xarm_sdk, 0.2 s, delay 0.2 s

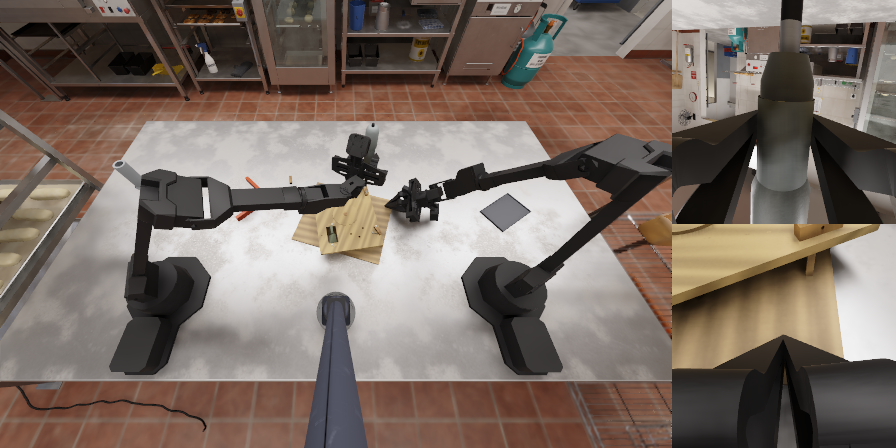R 343 -179 779, 17 73 -67, 97 -23 -1, 0. L 411 -99 948, 89 -43 -18, 43 90 -4, 29. Head 0 60. Camera -93 0 1412, 50 0 -87, 0 -100 0
right.set_servo_cartesian([343.4, -178.8, 779.0, -179.5, -48.2, 76.6])
right.set_gripper_position(0)
left.set_servo_cartesian([411.3, -98.6, 948.5, -168.6, 79.5, 165.9])
left.set_gripper_position(376)
head.move(0.0, 59.9)

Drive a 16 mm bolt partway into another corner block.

right.set_servo_cartesian([343.2, -179.0, 779.0, -179.5, -48.2, 76.5])
left.set_servo_cartesian([411.1, -98.4, 945.7, -168.8, 79.6, 165.6])
left.set_gripper_position(247)
